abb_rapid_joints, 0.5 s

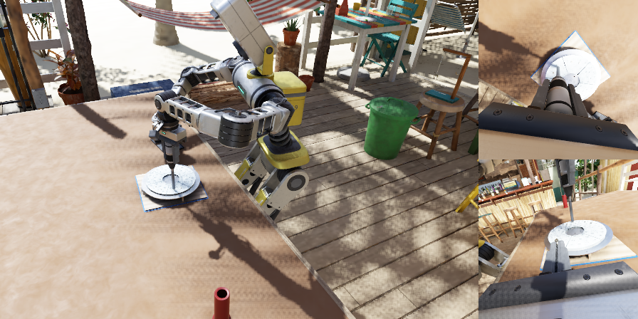R joints 61 49 -93 96 -11 47 -115, 379 -33 81, -14 98 -12, 99 14 0, 2. L joints 111 46 -104 111 -76 86 -80, 409 179 181, 0 0 -100, 62 -79 0, 33. Torso joints 337. Base. Camera 498 1232 873, -25 -79 -55, -96 28 4
T_ROB_R: MoveAbsJ [60.7,48.9,-93.4,95.8,-11.0,46.8,-114.7], vmax, fine, tool0;
T_ROB_R: g_MoveTo 1.6;
T_ROB_L: MoveAbsJ [110.6,46.3,-103.8,110.6,-76.2,86.3,-79.8], vmax, fine, tool0;
T_ROB_L: g_MoveTo 33.2;
Set_torso [336.7];
Set_base [0.0,0.0,0.0];

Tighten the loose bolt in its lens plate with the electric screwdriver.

T_ROB_R: g_MoveTo 0.4;
T_ROB_L: MoveAbsJ [110.2,46.3,-104.0,110.7,-76.7,85.9,-79.7], vmax, fine, tool0;
T_ROB_L: g_MoveTo 23.2;
Set_base [-0.1,0.0,0.0];
